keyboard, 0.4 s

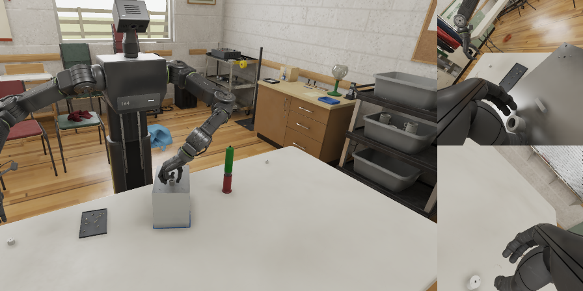R -688 669 749, 0 100 0, 53 0 -85, 26, tips 12 20 105, 20 59 105, 6 59 105, -8 34 56, -18 33 50. L -148 609 919, 0 100 -2, 99 0 13, 32, tips 13 -17 104, 20 -61 105, 6 -62 105, -8 -34 56, -17 -33 50. Base. Camera 791, 2 44 90, 100 -5 0

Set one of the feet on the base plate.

L> e1
